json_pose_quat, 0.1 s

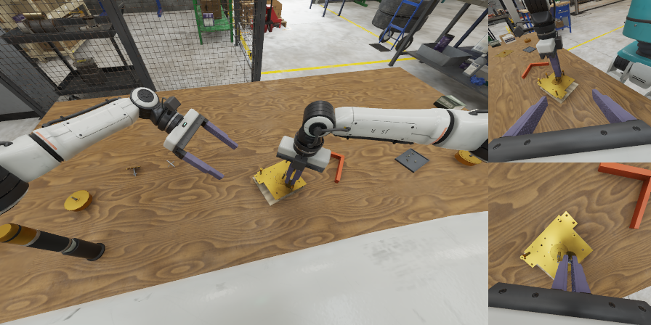R 389 -229 59, 0 1 -100, -61 -80 0, 9. L 452 -26 148, -41 -70 -58, -87 50 0, 110. Base. Head -12 54. Camera 141 -15 554, 58 -12 -81, -21 -98 0
{"right": {"position": [0.389, -0.229, 0.059], "rotation": [0.002, -0.948, 0.320, 0.003], "gripper": 0.009}, "left": {"position": [0.452, -0.026, 0.148], "rotation": [0.396, 0.444, -0.770, 0.229], "gripper": 0.110}, "base": [0.000, 0.000, 0.000], "head": [-0.208, 0.941]}

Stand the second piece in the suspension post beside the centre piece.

{"right": {"position": [0.389, -0.229, 0.057], "rotation": [0.004, -0.947, 0.320, 0.003], "gripper": 0.024}}
